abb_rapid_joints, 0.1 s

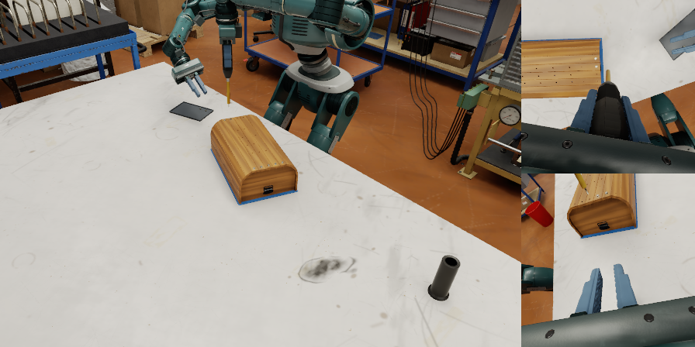R joints 54 61 -71 105 -58 50 -58, 423 -136 886, 2 82 -57, 97 -14 -17, 17. L joints 113 22 -97 94 -68 90 35, 435 45 1064, 0 0 -100, -60 -80 0, 31. Torso joints 374. Base. Camera 1225 1058 1586, -54 -59 -60, -74 67 1
T_ROB_R: MoveAbsJ [53.6,61.3,-71.2,104.6,-58.1,50.1,-58.4], vmax, fine, tool0;
T_ROB_R: g_MoveTo 17.4;
T_ROB_L: MoveAbsJ [113.3,21.6,-97.0,94.4,-68.3,89.9,35.0], vmax, fine, tool0;
T_ROB_L: g_MoveTo 30.9;
Set_torso [374.1];
Set_base [0.0,0.0,0.0];

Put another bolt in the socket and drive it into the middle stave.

T_ROB_R: MoveAbsJ [62.2,62.9,-78.8,111.0,-75.7,53.7,-33.2], vmax, fine, tool0;
T_ROB_L: MoveAbsJ [112.6,26.6,-97.8,99.0,-69.6,89.4,34.3], vmax, fine, tool0;
T_ROB_L: g_MoveTo 0.0;
Set_base [0.0,0.2,0.0];
